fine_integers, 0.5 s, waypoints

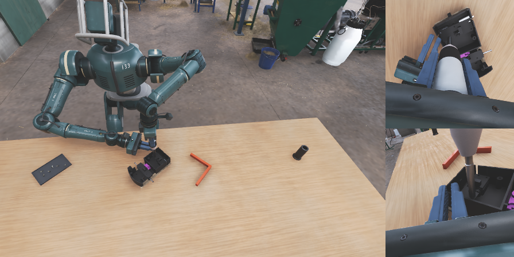R 441 164 67, 24 95 -20, 97 -25 0, 7. L 479 172 178, 0 -1 -100, 100 -1 0, 37. Base. Camera 1007 234 863, -64 15 -75, 15 99 6
44116,16382,6679,-15577,-12112,-12695,722,47893,17213,17806,22269,22147,-106,3667,0,0,0

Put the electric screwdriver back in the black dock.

44140,16252,6210,-15691,-12147,-12579,860,48006,17289,17807,22294,22139,23,126,1,20,0
